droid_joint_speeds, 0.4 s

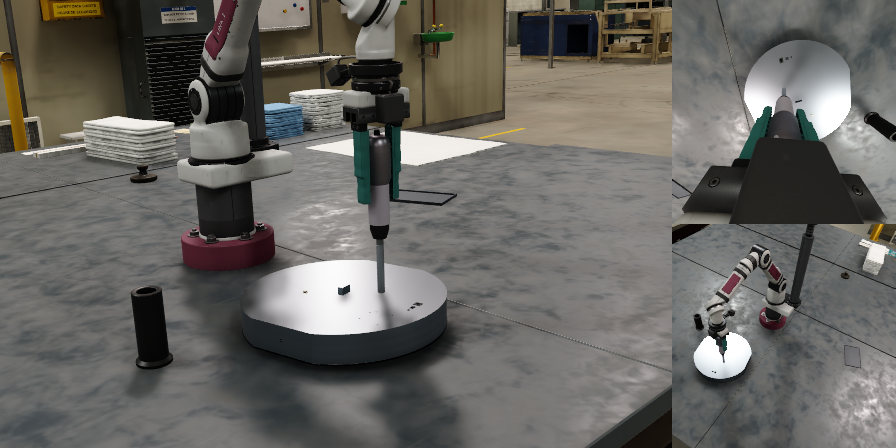R joints 5 30 86 -21 76 -16, 438 -34 193, -1 0 -100, -17 -99 0, 35. Camera 1169 -741 435, -73 63 -27, 66 75 -5

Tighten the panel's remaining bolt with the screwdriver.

[0.00, 0.00, 0.00, 0.00, -0.01, 0.00, 0.68]
